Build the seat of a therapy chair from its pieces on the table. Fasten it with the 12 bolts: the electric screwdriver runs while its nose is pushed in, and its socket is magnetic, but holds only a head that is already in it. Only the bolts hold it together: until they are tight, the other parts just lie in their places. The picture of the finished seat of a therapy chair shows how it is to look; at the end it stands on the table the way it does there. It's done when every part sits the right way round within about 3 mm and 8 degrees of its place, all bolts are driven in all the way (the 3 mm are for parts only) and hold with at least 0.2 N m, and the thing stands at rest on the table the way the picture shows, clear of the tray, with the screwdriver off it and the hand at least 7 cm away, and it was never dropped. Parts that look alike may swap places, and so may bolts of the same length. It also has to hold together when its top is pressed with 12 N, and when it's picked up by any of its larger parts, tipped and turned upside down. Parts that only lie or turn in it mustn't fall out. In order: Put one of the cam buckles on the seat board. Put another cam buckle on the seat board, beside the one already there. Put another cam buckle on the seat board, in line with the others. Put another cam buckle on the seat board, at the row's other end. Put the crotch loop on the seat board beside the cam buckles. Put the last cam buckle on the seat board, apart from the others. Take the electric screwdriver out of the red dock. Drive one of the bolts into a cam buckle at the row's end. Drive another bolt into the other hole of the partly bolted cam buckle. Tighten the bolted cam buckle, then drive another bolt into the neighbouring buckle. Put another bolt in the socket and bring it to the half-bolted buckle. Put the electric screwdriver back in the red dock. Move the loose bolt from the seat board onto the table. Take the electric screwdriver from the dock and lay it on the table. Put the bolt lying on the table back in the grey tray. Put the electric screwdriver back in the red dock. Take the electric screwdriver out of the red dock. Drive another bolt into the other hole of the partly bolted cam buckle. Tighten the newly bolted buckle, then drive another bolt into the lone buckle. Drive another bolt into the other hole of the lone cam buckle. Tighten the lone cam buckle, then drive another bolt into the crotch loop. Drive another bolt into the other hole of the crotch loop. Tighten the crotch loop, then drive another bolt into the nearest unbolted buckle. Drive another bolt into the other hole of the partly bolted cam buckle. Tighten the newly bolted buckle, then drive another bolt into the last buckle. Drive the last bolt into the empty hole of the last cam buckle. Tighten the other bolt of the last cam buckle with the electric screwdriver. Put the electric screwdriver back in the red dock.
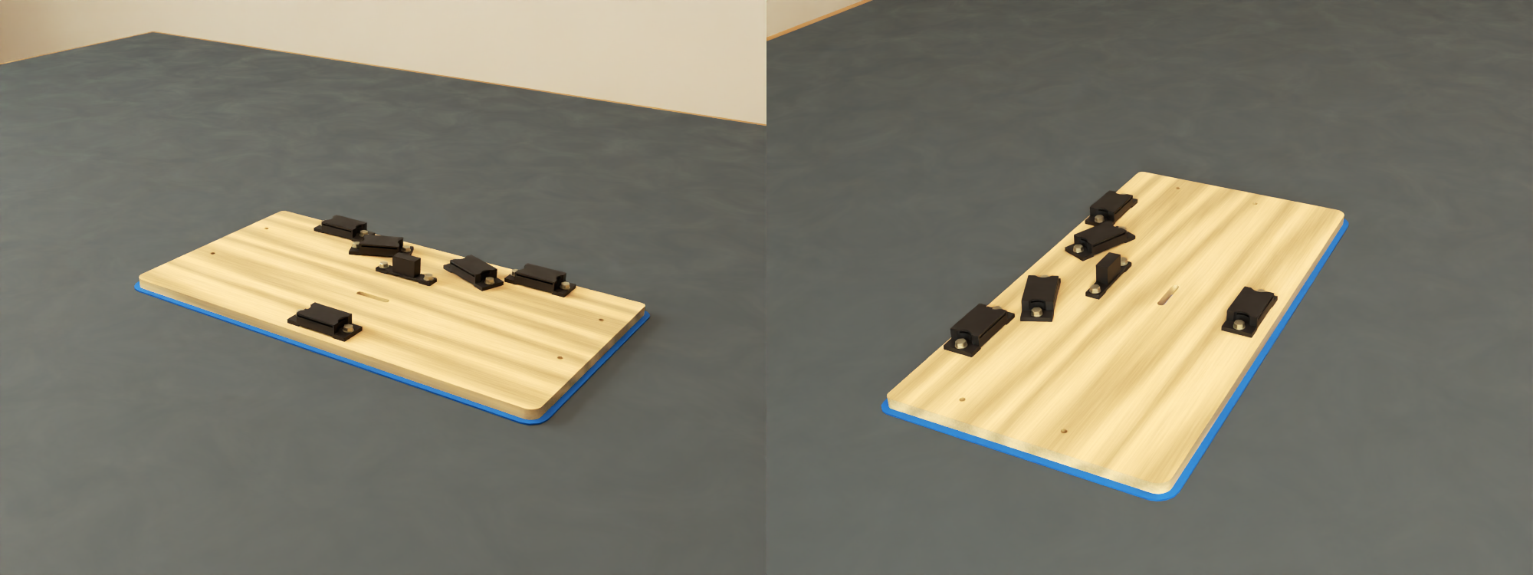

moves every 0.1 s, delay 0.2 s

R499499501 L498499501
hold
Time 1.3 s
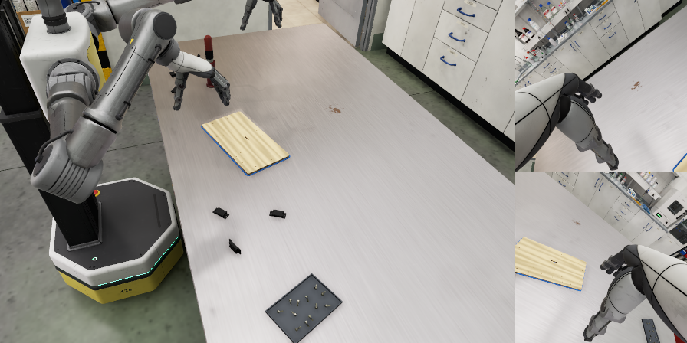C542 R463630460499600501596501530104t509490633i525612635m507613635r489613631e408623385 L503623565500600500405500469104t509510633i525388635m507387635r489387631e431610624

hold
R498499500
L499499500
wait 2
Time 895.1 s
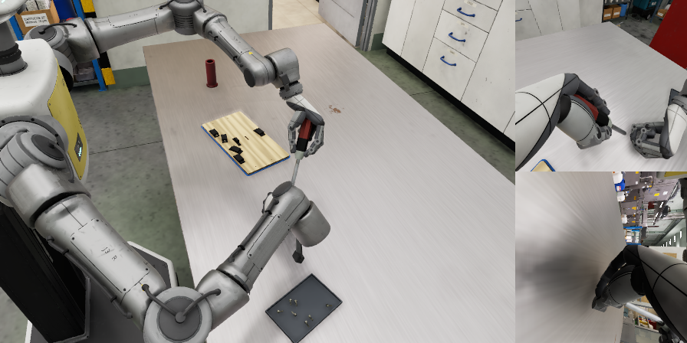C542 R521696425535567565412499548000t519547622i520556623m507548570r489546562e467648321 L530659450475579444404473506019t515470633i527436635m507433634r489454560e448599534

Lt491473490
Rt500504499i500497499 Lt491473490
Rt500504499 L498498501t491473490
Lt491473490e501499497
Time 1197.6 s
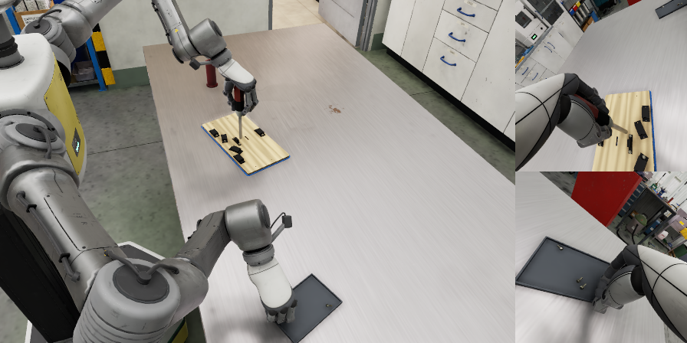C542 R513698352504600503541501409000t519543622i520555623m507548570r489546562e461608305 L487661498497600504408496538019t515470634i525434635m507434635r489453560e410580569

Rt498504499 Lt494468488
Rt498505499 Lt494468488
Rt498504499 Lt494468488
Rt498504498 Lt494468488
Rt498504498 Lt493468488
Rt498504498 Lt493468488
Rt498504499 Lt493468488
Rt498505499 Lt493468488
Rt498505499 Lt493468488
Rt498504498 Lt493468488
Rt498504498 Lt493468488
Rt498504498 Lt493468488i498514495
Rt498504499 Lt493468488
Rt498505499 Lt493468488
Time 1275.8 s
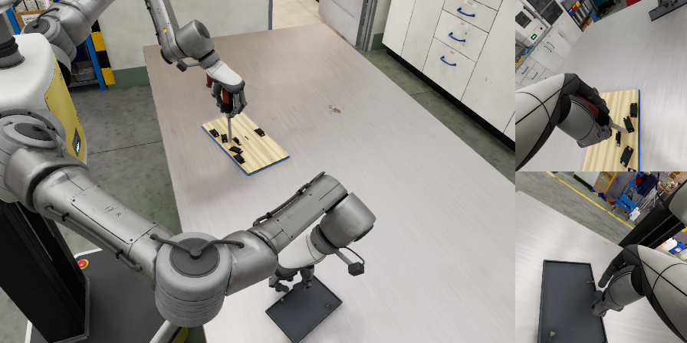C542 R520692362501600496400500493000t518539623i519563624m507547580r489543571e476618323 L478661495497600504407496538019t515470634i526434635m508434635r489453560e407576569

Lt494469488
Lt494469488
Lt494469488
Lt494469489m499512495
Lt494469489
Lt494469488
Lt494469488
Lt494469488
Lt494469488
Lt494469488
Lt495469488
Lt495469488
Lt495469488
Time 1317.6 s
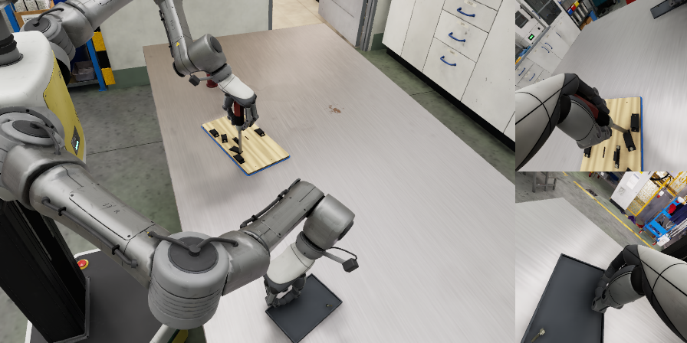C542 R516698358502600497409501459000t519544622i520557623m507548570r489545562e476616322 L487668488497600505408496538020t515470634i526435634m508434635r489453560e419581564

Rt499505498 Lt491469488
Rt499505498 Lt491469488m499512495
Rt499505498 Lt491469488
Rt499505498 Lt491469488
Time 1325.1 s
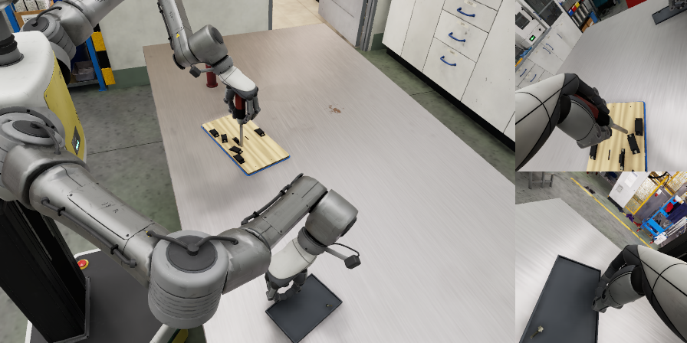C542 R517692361501600501407501464000t519545622i520557623m507548570r489545562e476614322 L488661488497600504408496538020t515470634i526435634m507434635r489453560e418575563

R509481539515516504500t498505498 Lt492469488
R508485541516516503500t498505498e507501511 Lt492469488
R507489543517517502500t498505498 Lt492469488
R504494545518518500500t498505498 L500496499499500500500t492469488
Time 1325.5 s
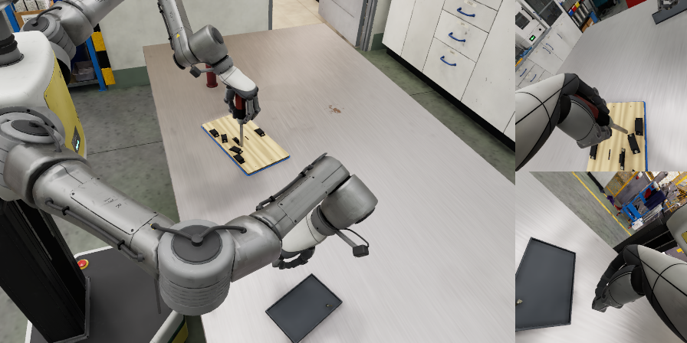C542 R521683378498598521401501485000t519545622i520557623m507548570r489545562e479613326 L488661488497600504408496538020t515470634i526435634m507434635r489453560e418576563

R501499545519518499500t498504498 L504492497498499501500t492469488
R499504545519518498500t498504498 L513488491496496504500t492469488
R497510546519519497500t498504498e493517492 L524484483493493507500t492469488e520484476
R495516545518519496500t498504498 L533483477491492508500t492469488
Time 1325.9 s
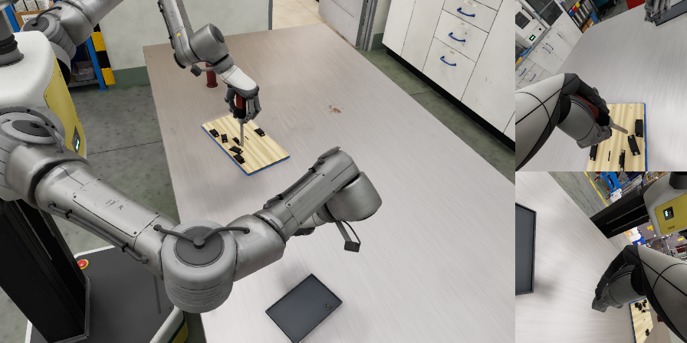C542 R523681399506589545401501512000t519545622i520557623m507548570r489545562e478618325 L490659487495600502407495537020t515470634i526435634m507434635r489453560e420573560

R493521542518518494500t498504498 L537483474489490509500t492469488
R492521536516515494500t498504498 L539486473487489509500t492469488m499513494
R492520527512512495500t498504498e491522496 L539489473487489509500t492469488
R494517517508508497500t498504498 L538494474486489508500t492469488
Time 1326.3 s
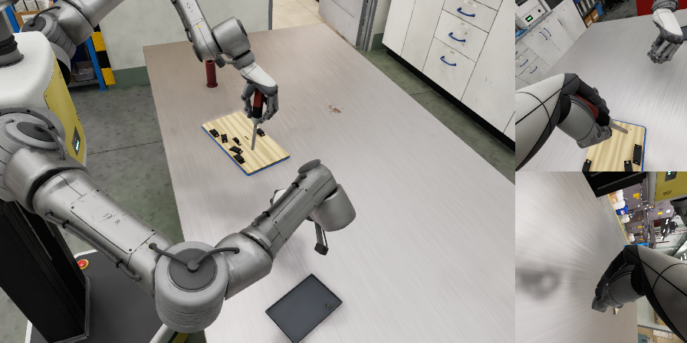C542 R522688418526575562408500538000t519545622i520557623m507548570r489545562e473627321 L504653476482597485404486525020t515470634i526435634m507434635r489453560e431569547

R496513508504504498500t498504498 L539498475486489507500t492469488
R497509504t498504498 L537503476486489507500t492469488
R498506501t498504498 L534506476486489506500t492469488e524530475
Rt498504498 L524510479490492504500t492469488
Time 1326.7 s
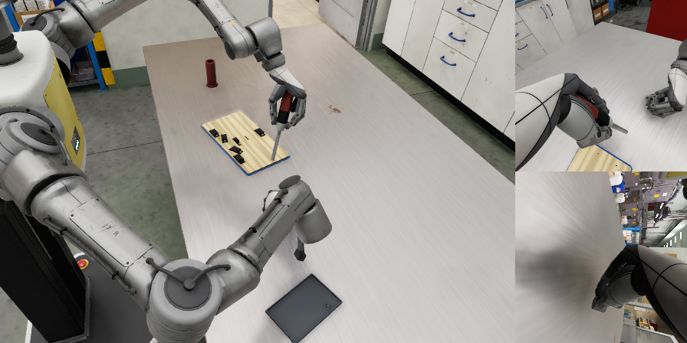C542 R521695425535568565412500547000t519545622i520556623m507548570r489545562e472632321 L522651463474589462404477514019t515470634i526434634m507434635r489453560e443579537

Rt498504498 L513512483494495502500t492469488
Rt498504498 L504510489497497500500t492469488
Rt498504498 L498507495499498499500t492469488
R499499501t498504498 L497503498t492469488
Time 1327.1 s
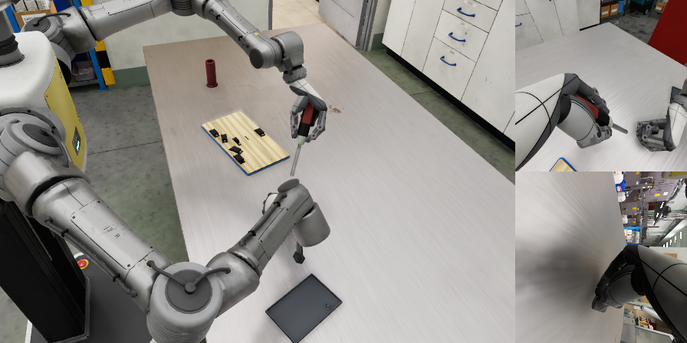C542 R521696424535567565412500547000t519545622i520556623m507548570r489545562e471633321 L531656453472580447404472508019t515470634i526434634m507434635r489453560e448586530

Rt498504498 L498500500t492469488
Rt498504498 Lt492469488
Rt498504498 Lt492469488
Rt498504498 Lt492469488
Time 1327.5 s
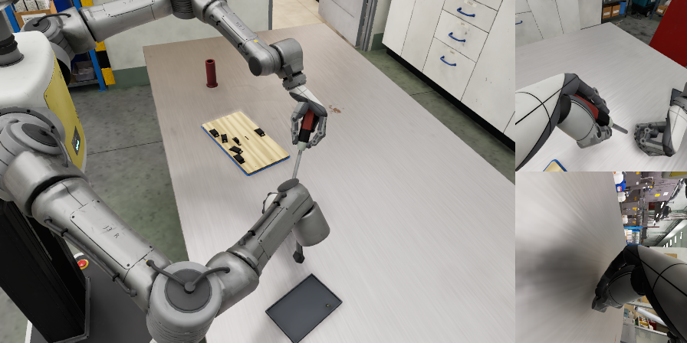C542 R521696425535567565412500547000t519545622i520556623m507548570r489545562e471633321 L531657452473580447404473507019t515470634i526434634m507434635r489453560e448587530

Rt498504498 Lt492469488
Rt498504498 Lt492469488
Rt498504498 Lt492469488
Rt498504498i501496498 Lt492469488
Rt498504498 Lt492469488
Rt498504498 Lt492469488
Rt498504498 Lt492469488
Rt498504498 Lt492469488
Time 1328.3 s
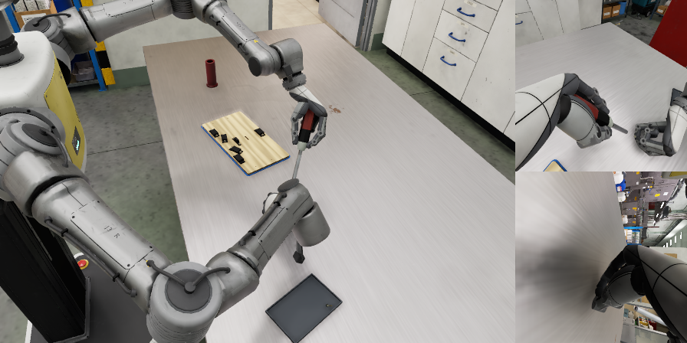C542 R521696425535567565412500547000t519545622i520556623m507548570r489545562e472633321 L531657452473580447404473507019t515470634i526434634m507434635r489453560e448587530

Rt498504498 Lt492469488
Rt498504498 Lt492469488
Rt498504498 Lt492469488
Rt498504498 Lt492469488
Rt498504498 Lt492469488
Rt498504498 Lt492469488
Rt498504498 Lt492469488
Rt498504498 Lt492469488
Rt498504499 Lt492469488
Rt498504499 Lt492469488
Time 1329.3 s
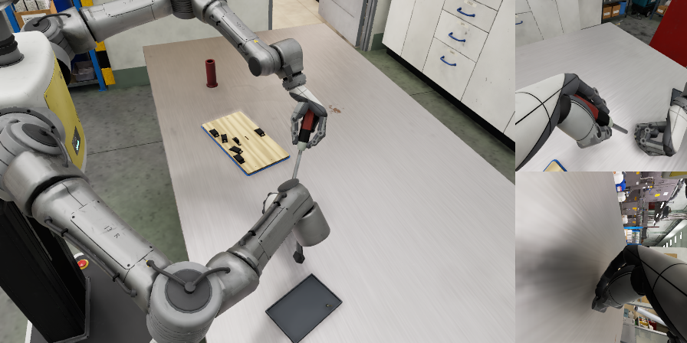C542 R521696425535567565412500547000t519545622i520556623m507548570r489545562e472633321 L531657452473580447404473507019t515470634i526434634m507434635r489453560e448587530

Rt498504499 Lt492469488
Rt498504498 Lt492469488
Rt498504498 Lt492469488
Rt498504498 Lt492469488
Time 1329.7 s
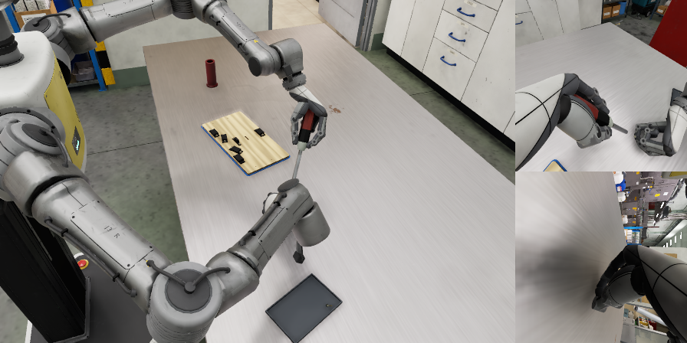C542 R521696425535567565412500547000t519545622i520556623m507548570r489545562e472633321 L531657452473580447404473507019t515470634i526434634m507434635r489453560e448587530

Rt498504498 Lt492469488
Rt498504498 Lt492469488
Rt498504499 Lt492469488
Rt498504499 Lt492469488
Rt498504498 Lt492469488
Rt498504498 Lt492469488
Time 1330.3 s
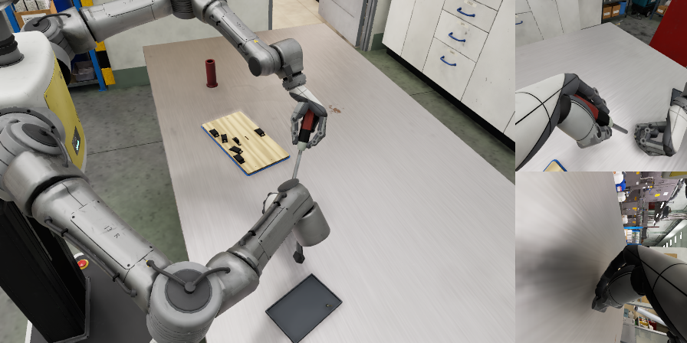C542 R521696425535567565412500547000t519545622i520556623m507548570r489545562e472633321 L531657452473580447404473507019t515470634i526434634m507434635r489453560e448587530

Rt498504498 Lt491469488
Rt498504499 Lt491469488
Rt498504499 L498499500t491469488
Rt498504498 L497502498t491469488
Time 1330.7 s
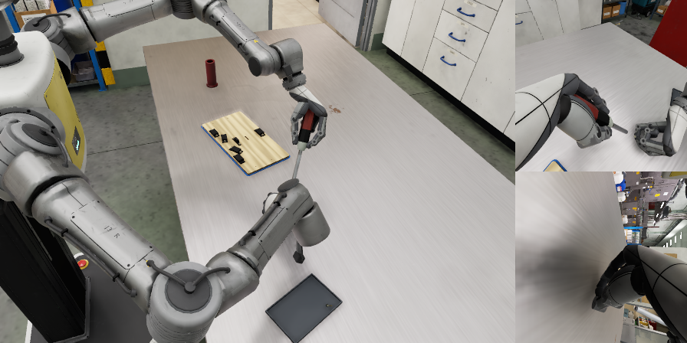C542 R521696425535567565412500547000t519545622i520556623m507548570r489545562e472633321 L531657452473580447404473507019t515470634i526434634m507434635r489453560e448587530

Rt498504498 L496506495t491469488
Rt498504498 L494512491t491469488
Rt498504499 L494516489t491469488e505507491
Rt498504499 L495513491t491469488
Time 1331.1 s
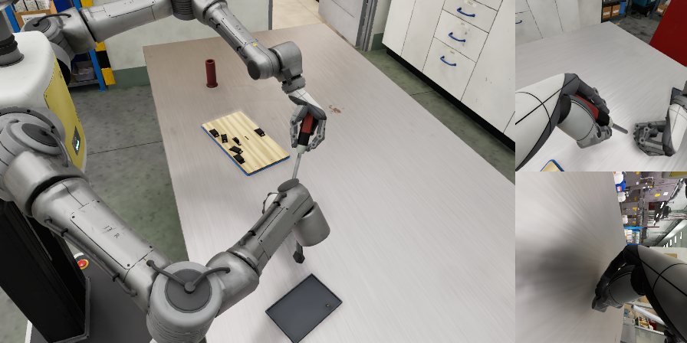C542 R521696425535567565412500547000t519545622i520556623m507548570r489545562e472633321 L530661449473580447404473507019t515470634i526434634m507434635r489453560e449588529

Rt498504499 L495508494t491469488
Rt498504498 L496503497t491469488
Rt498504498 Lt491469488
Rt498504498 Lt491469488
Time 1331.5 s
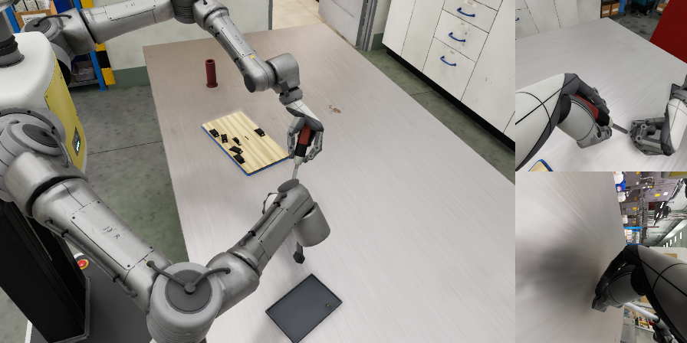C542 R521696425535567565412500547000t519546622i520557623m507548570r489545562e472633321 L529665446473580447404473507019t515470634i526434634m507434635r489453560e450589526

Rt498504498 Lt491469488
Rt498504498 Lt491469488
Rt498504499 Lt491469488
Rt498504499 Lt491469488
Rt498504499 Lt491469488
Rt498504498 Lt491469488
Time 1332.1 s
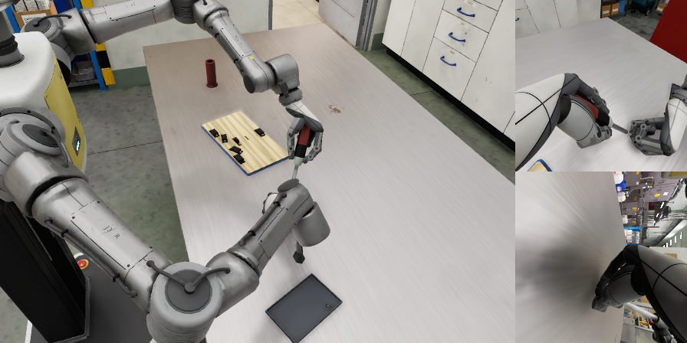C542 R521696425535567565412500547000t519546622i520557623m507548570r489545562e472633321 L529665446473580447404473507019t515470634i526434634m507434635r489453560e450589526

Rt498504498 Lt491469488
Rt498504498 Lt491469488
Rt498504498 Lt491469488
Rt498504498 Lt491469488
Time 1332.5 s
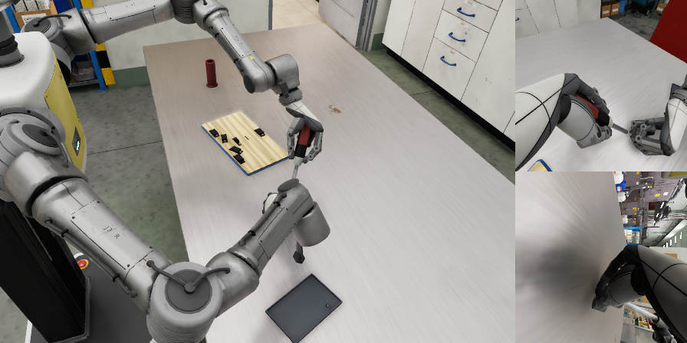C542 R521696425535567565412500547000t519546622i520557623m507548570r489545562e472633321 L529665446473580447404473507019t515470634i526434634m507434635r489453560e450589526

Rt498504498 Lt491469488
Rt498504498 Lt491469488
Rt498504499 Lt491469488
Rt498504499 Lt491469488
Rt498504499 Lt491469488
Rt498504498 Lt491469488
Rt498503498 Lt491469488
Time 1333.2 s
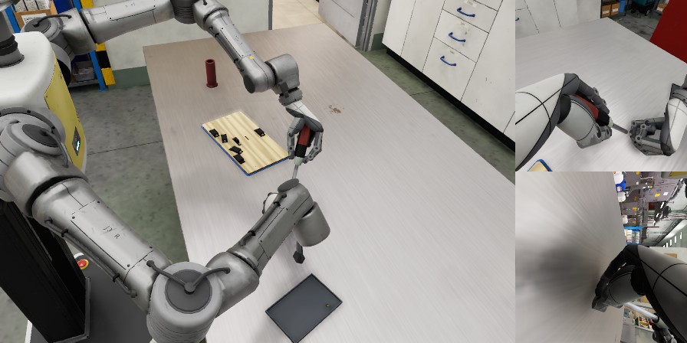C542 R521696425535567565412500547000t519546623i520557623m507548570r489545562e472633321 L529665446473580447404473507019t515470634i526434634m507434635r489453560e450589526

Rt498503498 Lt491469488
Rt498504498 Lt491469488
Rt498504499 L498500500t491469488
Rt498504499 L496505497t491469488
